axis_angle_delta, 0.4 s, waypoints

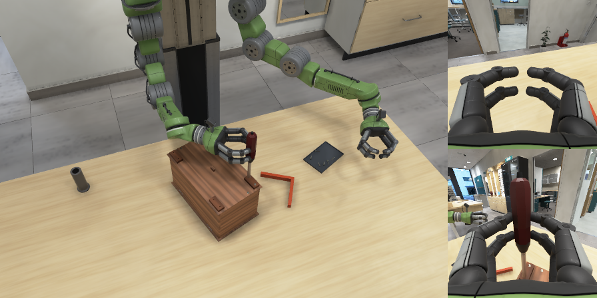R 660 -25 1098, 70 71 7, 71 -70 -3, 23, tips 19 -20 145, 18 18 145, -18 19 145, -18 -20 145. L 752 424 982, 91 -34 -25, -35 -94 0, 12, tips 18 14 130, 18 -13 130, -18 -14 130, -18 14 131. Base. Camera 1341 -361 1988, -61 23 -76, 34 94 0

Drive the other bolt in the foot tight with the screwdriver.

right position: 0.1 0.0 -0.4; rotation: -0.46 0.89 0.06 0.3; gripper: 0.8; thumb: 0.0 2.3 -1.0; index: 0.0 -3.4 -1.8; middle: 0.0 -3.4 -1.9; ring: 0.0 3.4 -1.7
left position: 0.1 0.0 0.0; gripper: 1.2; thumb: 0.0 0.0 0.0; index: 0.0 0.0 0.0; middle: 0.0 0.1 0.0; ring: 0.0 0.0 0.0
base: 0.0 0.0 0.0
